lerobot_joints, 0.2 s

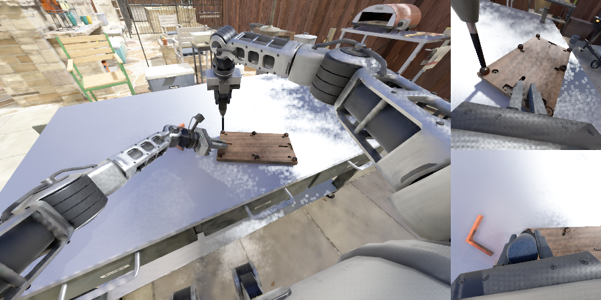R joints 94 22 -89 58 -102 81 -133, 645 -180 184, 33 -6 -94, -19 -98 0, 34. L joints 63 0 -76 41 -56 46 -79, 550 -152 41, 4 -88 -47, -100 -5 0, 14. Torso joints 345. Base. Head -18 45. Camera 118 -25 461, 67 -21 -71, -30 -95 0
{"right_j1.pos": 94.1, "right_j2.pos": 22.4, "right_j3.pos": -89.0, "right_j4.pos": 57.8, "right_j5.pos": -102.2, "right_j6.pos": 80.7, "right_j7.pos": -132.8, "right_grip.pos": 31, "left_j1.pos": 63.0, "left_j2.pos": -0.4, "left_j3.pos": -76.1, "left_j4.pos": 40.9, "left_j5.pos": -55.9, "left_j6.pos": 46.2, "left_j7.pos": -79.1, "left_grip.pos": 13, "t1.pos": 344.9, "forward.pos": 0.0, "left.pos": 0.0, "turn_left.pos": 0.0, "pan.pos": -17.5, "tilt.pos": 45.0}

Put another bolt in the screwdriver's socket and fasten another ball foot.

{"right_j1.pos": 95.3, "right_j2.pos": 22.1, "right_j3.pos": -88.6, "right_j4.pos": 57.2, "right_j5.pos": -101.7, "right_j6.pos": 81.9, "right_j7.pos": -133.4, "right_grip.pos": 22, "left_j1.pos": 63.1, "left_j2.pos": -0.1, "left_j3.pos": -76.6, "left_j4.pos": 41.3, "left_j5.pos": -56.3, "left_j6.pos": 46.0, "left_j7.pos": -78.4, "left_grip.pos": 13, "t1.pos": 345.0, "forward.pos": 0.0, "left.pos": 0.0, "turn_left.pos": 0.0, "pan.pos": -17.5, "tilt.pos": 44.9}
